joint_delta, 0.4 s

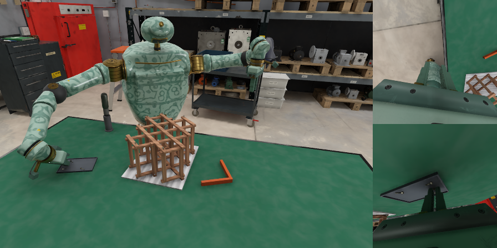R joints 90 63 -101 56 -116 129 152, 411 -515 21, -54 28 -79, -46 -89 0, 6. L joints 123 76 -86 106 158 -143 123, 441 419 274, 0 0 -100, 56 -83 0, 26. Torso joints 222. Base. Camera 1311 -309 628, -82 33 -47, 37 93 2

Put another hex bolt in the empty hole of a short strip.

R593541482582456587483494 L500500500500500500499500
